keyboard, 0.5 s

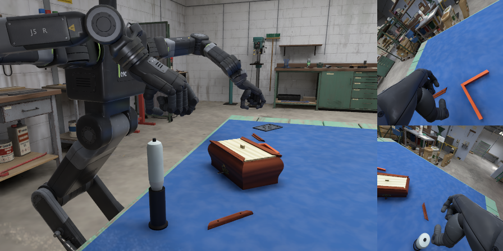R -39 127 602, 5 97 26, 98 0 -19, 20, tips 17 22 107, 17 71 108, 6 43 74, -10 40 66, -21 39 60. L 280 233 1238, -1 100 2, -97 0 -23, 20, tips 17 -23 106, 17 -71 107, 6 -44 74, -10 -40 66, -22 -39 60. Base. Camera 401, 0 24 97, 100 1 0

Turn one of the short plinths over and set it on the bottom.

R> w1 L> d22 f50 w106 k1 e4
